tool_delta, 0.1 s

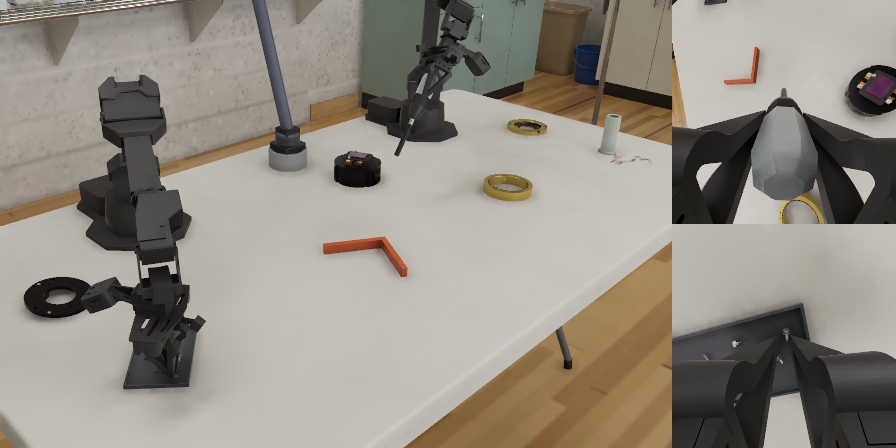R -239 684 867, 0 100 0, -12 0 -99, 10. L 200 453 1534, -40 81 -42, -28 33 90, 33. Camera 703, 1 45 89, 100 -2 0

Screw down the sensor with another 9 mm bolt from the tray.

R500501504500500500501 L500500500500500500496
